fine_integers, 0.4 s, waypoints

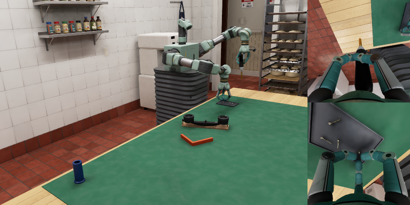R 413 1 18, 0 -1 -100, -100 2 0, 12, tips 0 -14 133, 12 7 132, -12 7 133. L 438 303 268, 0 0 -100, 33 -94 0, 28, tips 0 -8 138, -5 -16 143, -42 3 143. Base. Camera 1361 -1902 671, -63 71 -30, 76 65 -5
41253,146,1808,21931,-22394,4,1174,0,-1380,13277,1196,690,13248,-1195,730,13290,43831,30350,26838,30974,5223,3,2826,0,-787,13760,-454,-1624,14278,-4157,257,14319,0,0,0

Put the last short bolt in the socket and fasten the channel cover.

41123,298,8,21764,-22559,9,1158,0,-1356,13232,1202,704,13243,-1179,732,13295,43852,30413,26904,30970,5225,-30,1327,0,-1752,12925,-2691,1537,11440,273,126,12712,1,46,2
